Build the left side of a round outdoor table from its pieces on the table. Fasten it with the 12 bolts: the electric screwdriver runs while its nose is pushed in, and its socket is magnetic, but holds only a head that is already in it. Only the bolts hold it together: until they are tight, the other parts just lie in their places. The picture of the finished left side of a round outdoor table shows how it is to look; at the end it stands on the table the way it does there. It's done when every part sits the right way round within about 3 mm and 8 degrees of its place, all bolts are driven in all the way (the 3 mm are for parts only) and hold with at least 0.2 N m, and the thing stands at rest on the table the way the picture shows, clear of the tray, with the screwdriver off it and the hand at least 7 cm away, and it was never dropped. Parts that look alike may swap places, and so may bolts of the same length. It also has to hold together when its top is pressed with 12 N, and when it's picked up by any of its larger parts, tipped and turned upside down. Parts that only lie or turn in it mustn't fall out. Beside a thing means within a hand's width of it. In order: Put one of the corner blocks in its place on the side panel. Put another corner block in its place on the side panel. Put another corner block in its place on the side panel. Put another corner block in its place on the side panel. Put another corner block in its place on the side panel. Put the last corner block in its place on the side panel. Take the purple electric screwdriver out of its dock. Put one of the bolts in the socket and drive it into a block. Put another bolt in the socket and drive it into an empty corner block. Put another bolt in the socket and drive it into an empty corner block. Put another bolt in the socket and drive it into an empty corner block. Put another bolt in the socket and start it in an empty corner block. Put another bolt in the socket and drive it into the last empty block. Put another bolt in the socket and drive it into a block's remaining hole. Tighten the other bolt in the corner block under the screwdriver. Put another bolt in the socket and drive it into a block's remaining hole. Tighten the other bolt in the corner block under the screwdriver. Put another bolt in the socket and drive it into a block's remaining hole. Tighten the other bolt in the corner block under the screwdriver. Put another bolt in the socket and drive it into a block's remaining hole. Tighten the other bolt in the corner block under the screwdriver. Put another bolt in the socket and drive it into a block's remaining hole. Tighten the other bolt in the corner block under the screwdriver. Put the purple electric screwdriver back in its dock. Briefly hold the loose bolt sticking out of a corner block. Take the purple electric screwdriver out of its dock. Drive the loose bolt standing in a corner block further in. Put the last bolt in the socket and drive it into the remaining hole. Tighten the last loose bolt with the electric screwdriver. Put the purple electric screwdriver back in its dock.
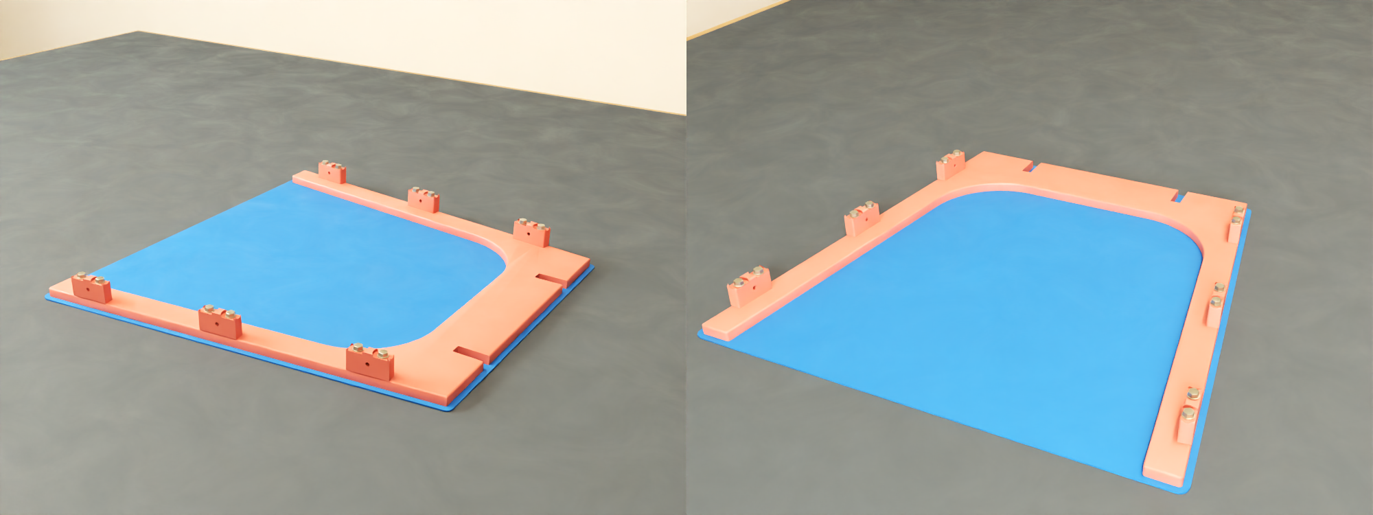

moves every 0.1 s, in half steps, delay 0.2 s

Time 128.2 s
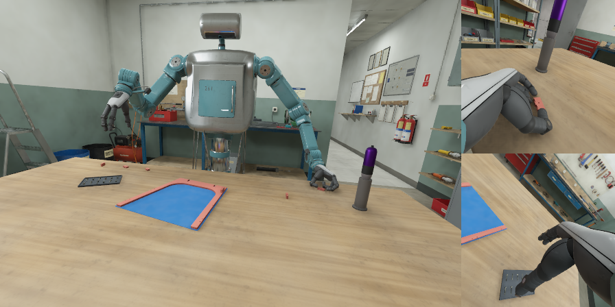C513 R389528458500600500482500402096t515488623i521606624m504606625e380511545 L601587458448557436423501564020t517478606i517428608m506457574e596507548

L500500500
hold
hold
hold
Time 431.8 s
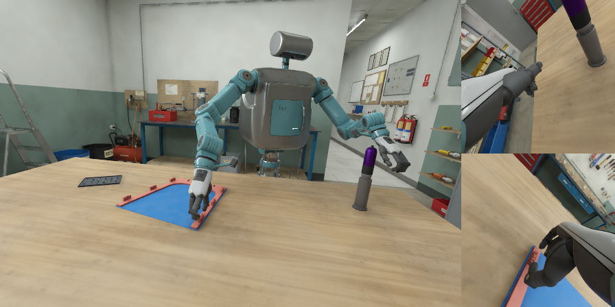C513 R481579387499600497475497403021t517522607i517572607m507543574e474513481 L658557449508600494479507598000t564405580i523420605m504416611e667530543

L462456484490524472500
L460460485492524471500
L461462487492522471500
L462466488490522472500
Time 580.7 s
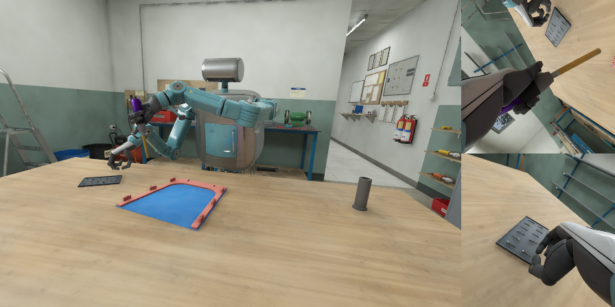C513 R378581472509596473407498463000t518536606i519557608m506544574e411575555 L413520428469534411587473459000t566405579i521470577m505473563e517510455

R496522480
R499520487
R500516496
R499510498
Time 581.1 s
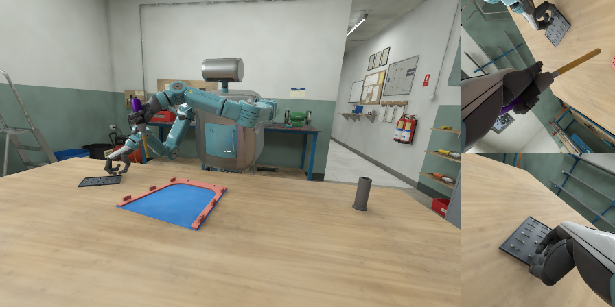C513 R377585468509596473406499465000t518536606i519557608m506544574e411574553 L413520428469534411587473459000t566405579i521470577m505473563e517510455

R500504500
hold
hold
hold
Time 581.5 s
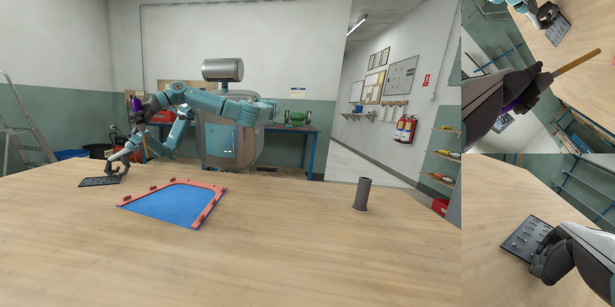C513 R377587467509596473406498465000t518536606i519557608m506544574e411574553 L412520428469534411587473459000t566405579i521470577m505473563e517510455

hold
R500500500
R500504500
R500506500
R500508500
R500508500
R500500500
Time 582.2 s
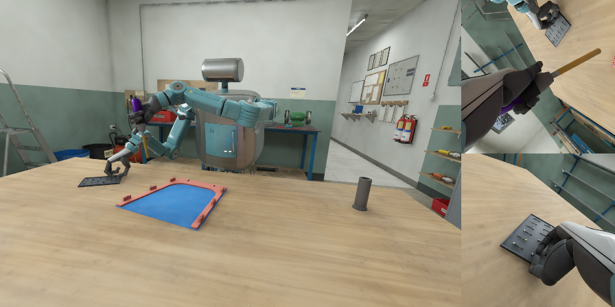C513 R377588467508596472406498465000t518537606i519557608m506544574e411575553 L413520428469534411587473459000t566405579i521470577m505473563e517510455

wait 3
Rt499500501
hold
hold
Ri500499500
Rt500504500i500495500
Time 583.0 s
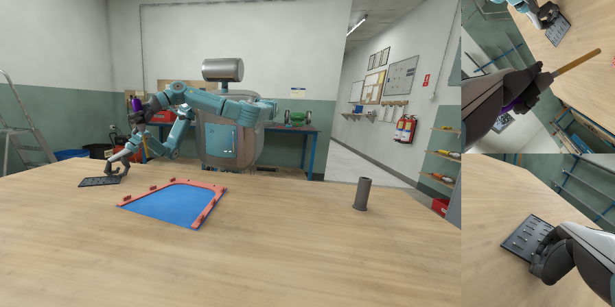C513 R377587467509596473406498465000t518537606i519557608m506544574e411574553 L413520428469534411587473459000t566405579i521470577m505473563e517510455

R500502500
Rt500504500i501495499
R500502500t500499500i500499499
Rt500501498i500497498m500500499
R500504500t501503497i501495497m500500497
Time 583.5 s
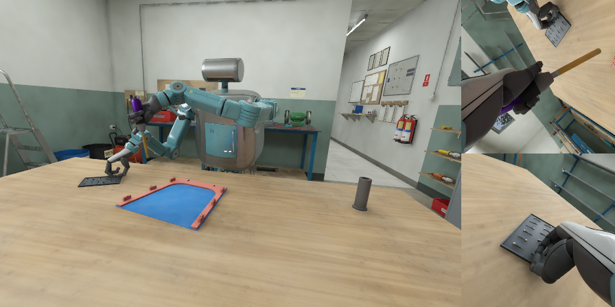C513 R377588467509596473406498465000t518540607i519553608m506544574e411575553 L413520428469534411587473459000t566405579i521470577m505473563e517510455

Rt501505497
Ri501495497m500500497
Rm500500497
Rm500500497
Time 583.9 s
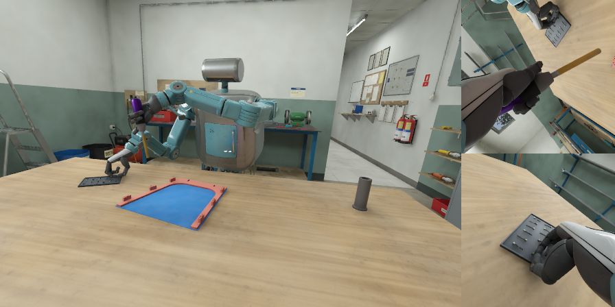C513 R377588467509596472406498465000t518540606i519553608m507544572e411575553 L413520428469534411587473459000t566405579i521470577m505473563e517510455

Rm500500497
Rm500500497
Rm500500497
Rm500500497e529508492
Rm500500497
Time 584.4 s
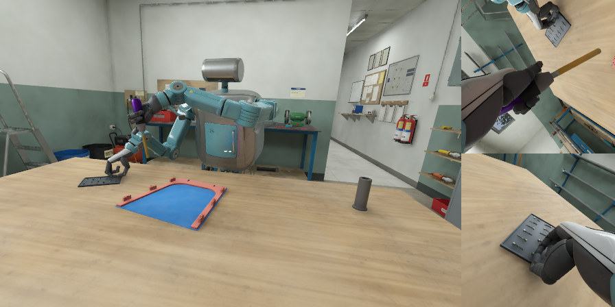C513 R377588467509596473406498465000t518540606i519553608m507544567e411575553 L413520428469534411587473459000t566405579i521470577m505473563e517510455

R501500502m500500497e504502500
R501498502m500501498e487498506
R500494500e483496505
R500490500
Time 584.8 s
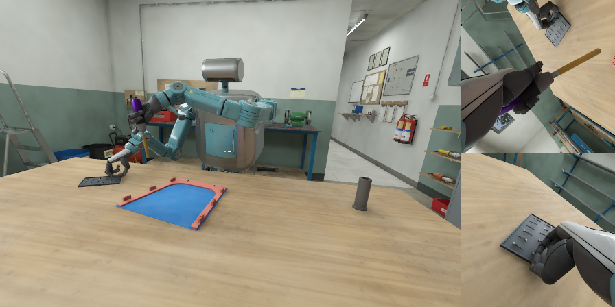C513 R377588467509596473406499465000t518540606i519553608m507544564e414575553 L413520428469534411587473459000t566405579i521470577m505473563e517510455

R500486500e489494500
R500486500
R500488500
R500492500
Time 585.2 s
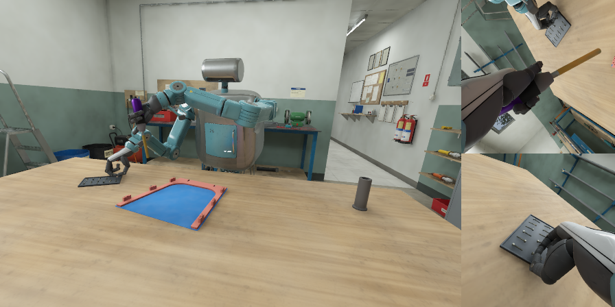C513 R377586467508596473406498465000t518540606i519553608m507545563e411574553 L413519428469534411587473459000t566405579i521470577m505473563e517510455

hold
R500498500
hold
hold
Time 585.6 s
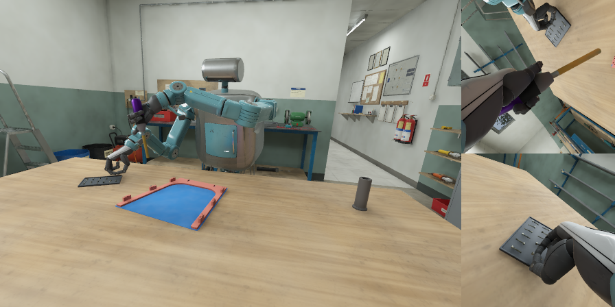C513 R377584467509596473406498465000t518540606i519553608m507545563e411574552 L412520428469534411587473459000t566405579i521470577m505473563e517510455

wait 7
R500496500 L498496505502502499500
R500490500 L496492515503506501500
R503482501497500499500 L490484531504512505500
R503472503496498495500 L482478549507518506500
R506462504491494491500 L475472568509524509500i500500492
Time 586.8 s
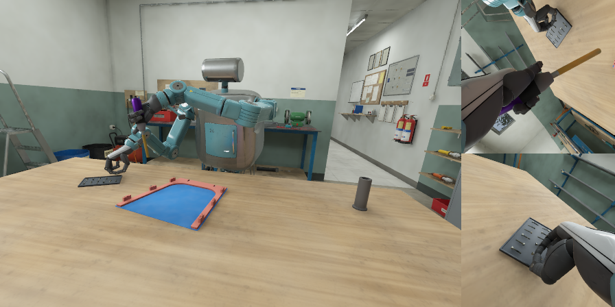C513 R377583467509596472406498465000t518540606i519553608m507545563e411574552 L412519430466535413586474456000t566405579i521470577m505473563e517510455

R510454507489490485500 L468468580509528511500
R514454507485486480500 L464468586511530510500
R517458508483484477500 L465464588511532510500
R519466509482482475500 L467466584511532510500
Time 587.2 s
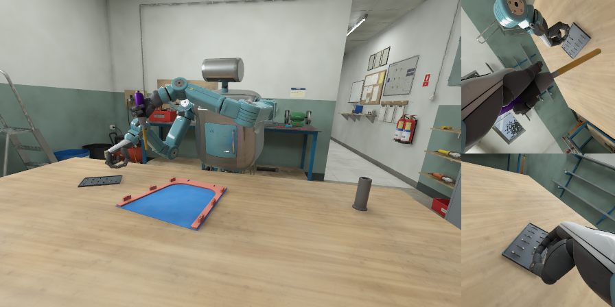C513 R379574468518592466408503460000t518540606i519553608m507545563e410573551 L405513445448536423578483440000t566405579i521470577m505473563e514509456

R519470509481482476500e493502514 L470474577511530510500
R517480510481482476500e484504527 L474486564509524509500
R517486510481482476500e489504529 L480496548505518507500
R517494508480482474500 L487504530503512503500
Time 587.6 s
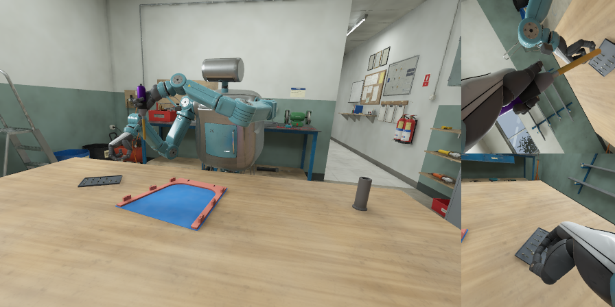C513 R384567470539582458416513447000t518540606i519553608m507545563e408573553 L397507463430537439564493423000t566405579i521470577m505473563e510510458

R517498508480482474500 L495508513503506501500
R517502508481482476500
R516502506481482476500e510510517 L501502502
R518500505481482476500e498506525
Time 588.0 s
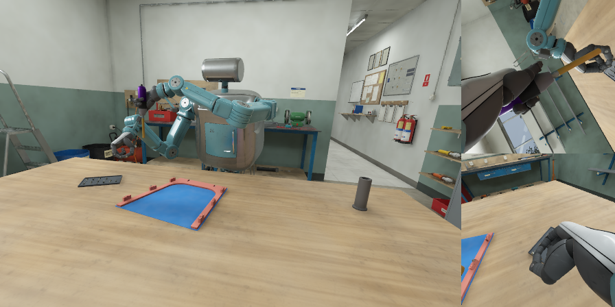C513 R388565471559566454427518434000t518540606i519553608m507545563e410575558 L395508469425536445558497419000t566405579i521470577m505473563e509511459

R518498507481484476500
R518494507480484474500i501496498e506504515
R520492506480482474500
R518488505481482476500
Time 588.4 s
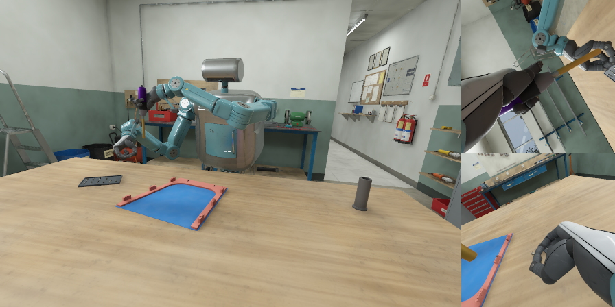C513 R393564473575547454440520423000t518540606i519552608m507545563e411576562 L395508469425536445558497419000t566405579i521470577m505473563e509511459

R518486505481482476500e497502508
R518484507481482476500
R518484507481482476500 L500498500
R519482504481482476500e505500496
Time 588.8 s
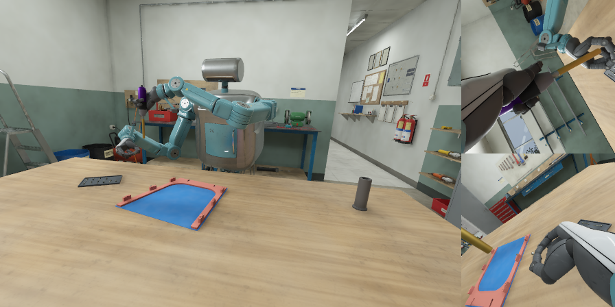C513 R398560474588526459454518413000t518540606i519553608m507545563e411577562 L395508469425536445558497419000t566405579i521470577m505473563e509512459

R521484504481482476500e497500503
R522486506481482476500
R522486506480482474500e507502495
R523484503483484477500e500498500
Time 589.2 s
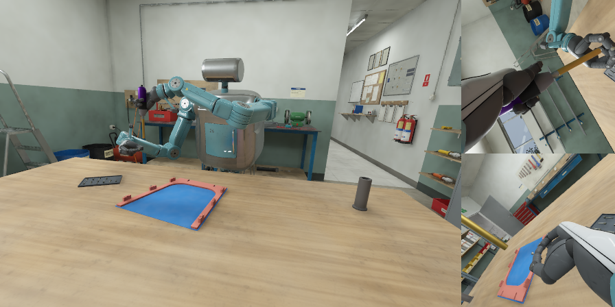C513 R402556476595504469469511405000t518540606i519553608m507545563e412577562 L395508469425536445558497419000t566405579i521470577m505473563e509512459

R519488503485486480500
R514490502488490483500e502500495
R509494500492492488500
R504496500496496495500e495498502
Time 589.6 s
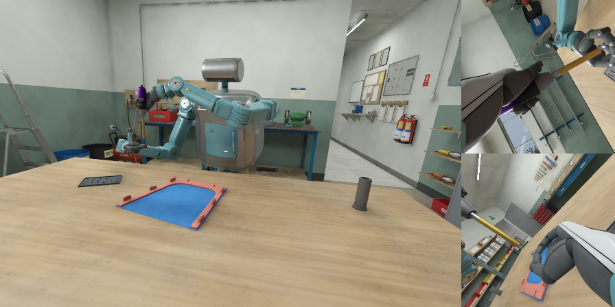C513 R407552477597485481481503402000t518540606i519552608m507545563e412577561 L395508469425536445558497419000t566405579i521470577m505473563e509511459

hold
hold
hold
hold
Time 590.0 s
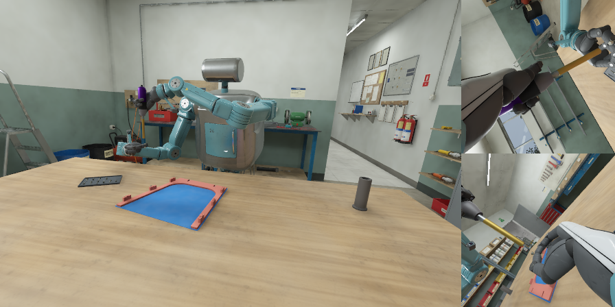C513 R407551477597481484484500401000t518540606i519552608m507545563e412576561 L395508469425536445558497419000t566405579i521470577m505473563e509511459

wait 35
Rt501506496
hold
hold
Rt501506497
hold
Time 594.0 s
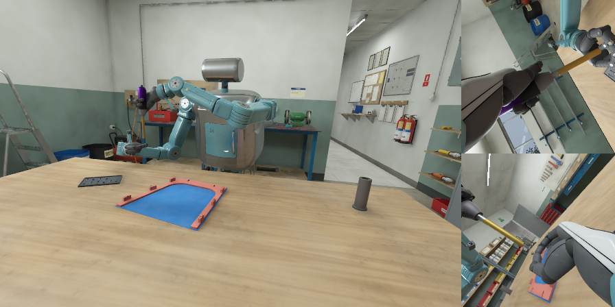C513 R407551477597481484484501401000t518540606i519553608m507545563e412576561 L395508469425536445558497419000t566405579i521470577m505473563e509511459

L501500502501504497500
L500500504501510497500
L498500505500520500500
L497500508500528500500
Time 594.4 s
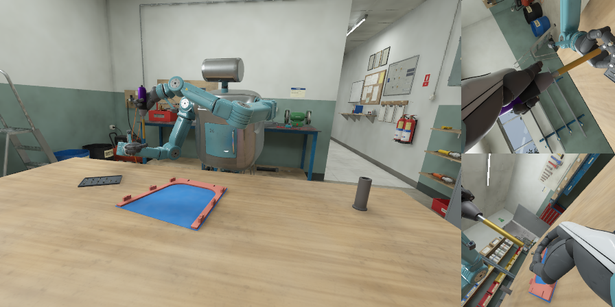C513 R407551477597481484484501401000t518540606i519553608m507545563e412576561 L395508470423537448555496417000t566405579i521470577m505473563e509511459

L498500510502534499500
L499502512502538499500e492506506
L499502512500536500500e490502507
L499500512500530500500e488496508
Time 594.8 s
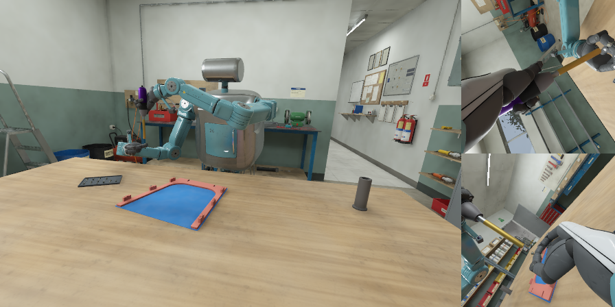C513 R407551477597481484484500401000t518540606i519553608m507545563e412576561 L394509472413537467534497406000t566405579i521470577m505473563e509512460

L498502510500522500500e489494505
L500504504500512500500
Ri500496498 L501508502e500494500
L501506502
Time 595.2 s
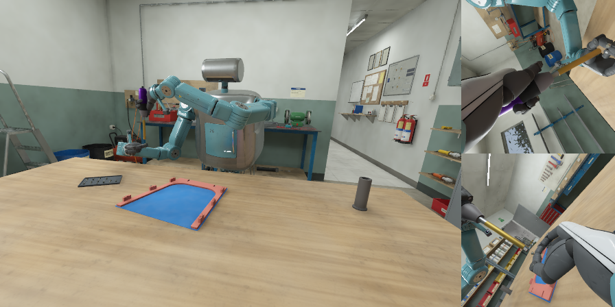C513 R407551477597481484484501401000t518540606i519553608m507545563e412577561 L393510474408536482518497402000t566405579i521470577m505473563e507512460

R501500502 Le504490498
Rt501506496 L500502500
hold
hold
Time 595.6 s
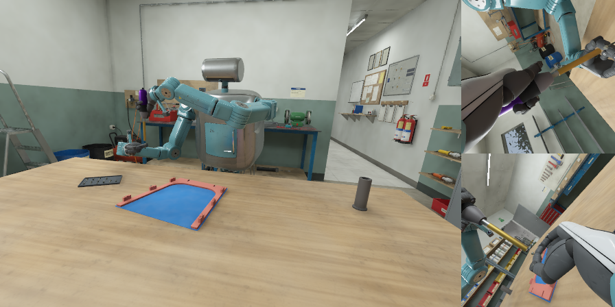C513 R407551477597481484484501401000t518540606i519553608m507545563e412576561 L393511475408536482518497402000t566405579i521470577m505473563e508511460

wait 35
Ri501496499
hold
hold
hold
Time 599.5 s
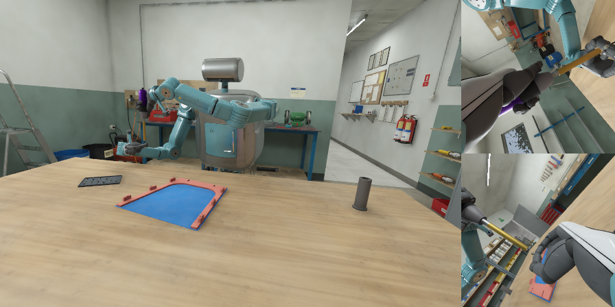C513 R407551477597481484484501401000t518540606i519553608m507545563e412576561 L393511475408536482518497402000t566405579i521470577m505473563e507511460

Ri501495497
Rt500504499i501494496
hold
L500500500
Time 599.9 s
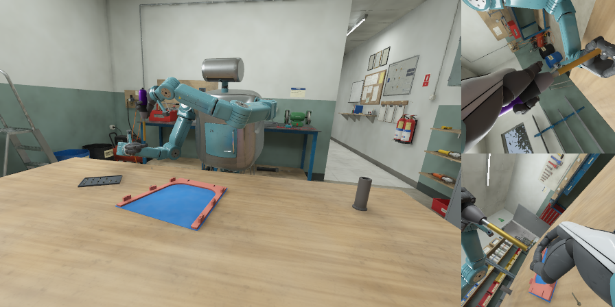C513 R407551477597481484484501401000t518542605i520552608m507545563e412576561 L393511475408536482518497402000t566405579i521470577m505473563e507511460

L502502499e505494496
Ri500495497 L504504498
L505506498e507492495
L503506501
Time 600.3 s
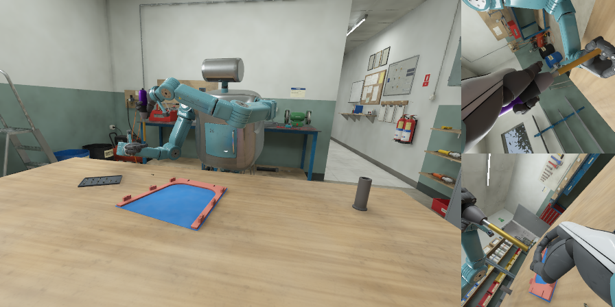C513 R408551477597481484484501401000t518542605i520551608m507545563e412577561 L393511474408536482518497402000t566405579i521470577m505473563e508511460

L501504502
L500506500
hold
L500496500
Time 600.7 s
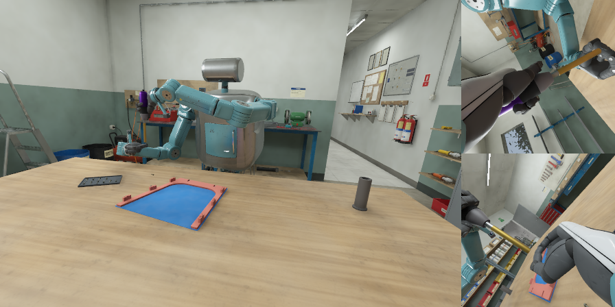C513 R407551477597481484484501401000t517542605i519551608m507545563e412576561 L394513474408536482518497402000t566405579i521470577m505473563e509511459

hold
hold
hold
hold
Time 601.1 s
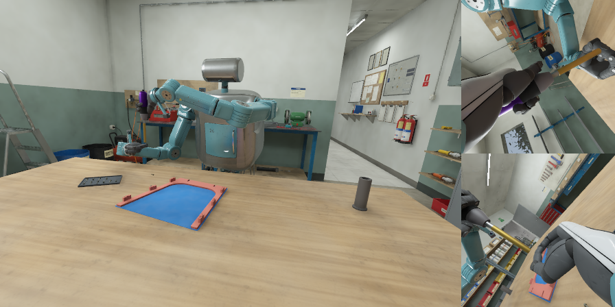C513 R407551477597481484484501401000t517542605i519551608m507545563e412576561 L394512474408536482518497402000t566405579i521470577m505473563e509510459

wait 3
Ri501496497
Rt500499500i500501499m500500502
Rt500493501i499508500m500499507
Rt500490502i499510500m499499510
Rt500492501
Rm500500505
Rm500500502
Rt500499500
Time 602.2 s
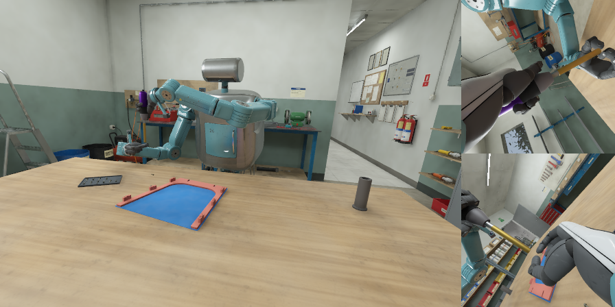C513 R407551477597481484484501401004t517533607i518561608m506544573e412576561 L394512474408536482518497402000t566405579i521470577m505473563e509510459

hold
L503496501
L503492501
L500486500
R498502501 L500480500
R496504500 L500474500
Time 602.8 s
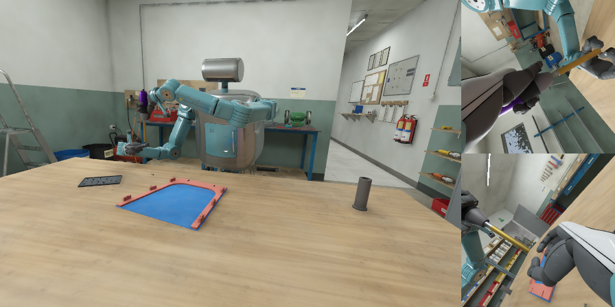C513 R407551477597481484484501401005t517532606i518561608m506544574e412576561 L394512474408536482518497402000t566405579i521470577m505473563e509510459

R487504501 L500472500e498472501
R477506503 L501476502
R470510507 L500484500e502478499
R464510507 L500492500
